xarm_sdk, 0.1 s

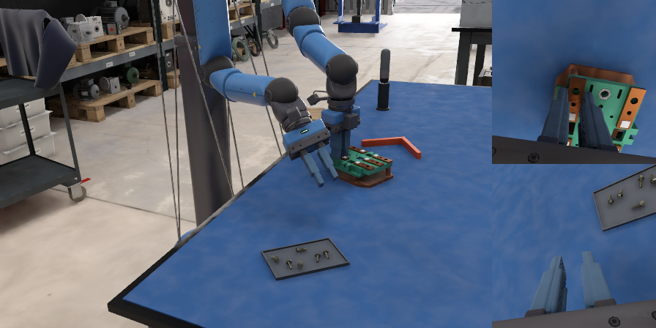R 499 -459 103, 63 -37 -68, -70 -65 -30, 22. L 443 -211 58, -1 1 -100, 44 90 0, 16. Base. Camera 845 -1385 559, -47 79 -39, 87 49 -6
right.set_servo_cartesian([499.3, -459.0, 102.9, -156.6, -41.9, -63.0])
right.set_gripper_position(202)
left.set_servo_cartesian([443.1, -210.5, 58.4, 179.7, -0.6, 154.0])
left.set_gripper_position(147)
base.move(0.0, 0.0, 0.0)

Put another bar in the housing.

right.set_servo_cartesian([499.7, -459.3, 102.4, -156.6, -41.9, -63.0])
left.set_servo_cartesian([443.3, -210.6, 56.1, 179.7, -0.7, 154.0])
left.set_gripper_position(283)
base.move(0.0, -0.1, 0.0)
